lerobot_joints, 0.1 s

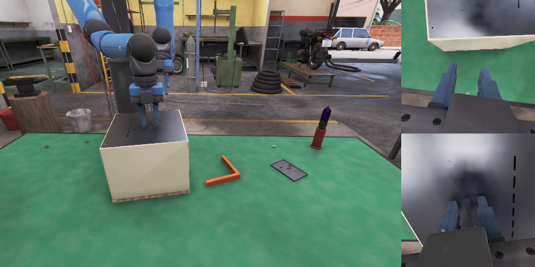R joints -11 43 49 0 -92 31, 661 -104 217, 0 0 -100, -35 -94 0, 30. L joints -26 2 115 4 -90 -7, 479 8 257, 39 -25 -89, -55 -84 0, 34. Torso joints 802. Base. Camera 1262 -284 492, -75 47 -46, 52 85 1
{"right_j1.pos": -10.9, "right_j2.pos": 42.8, "right_j3.pos": 49.4, "right_j4.pos": -0.1, "right_j5.pos": -92.3, "right_j6.pos": 31.3, "right_grip.pos": 31, "left_j1.pos": -25.6, "left_j2.pos": 1.9, "left_j3.pos": 115.1, "left_j4.pos": 3.7, "left_j5.pos": -90.2, "left_j6.pos": -6.9, "left_grip.pos": 36, "t1.pos": 801.9, "forward.pos": 0.0, "left.pos": 0.0, "turn_left.pos": 0.0}

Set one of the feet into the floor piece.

{"right_j1.pos": -10.9, "right_j2.pos": 42.7, "right_j3.pos": 51.0, "right_j4.pos": -0.1, "right_j5.pos": -93.9, "right_j6.pos": 31.4, "right_grip.pos": 31, "left_j1.pos": -23.9, "left_j2.pos": 2.9, "left_j3.pos": 107.5, "left_j4.pos": 3.4, "left_j5.pos": -90.7, "left_j6.pos": -7.8, "left_grip.pos": 36, "t1.pos": 801.9, "forward.pos": 0.0, "left.pos": 0.0, "turn_left.pos": 0.0}
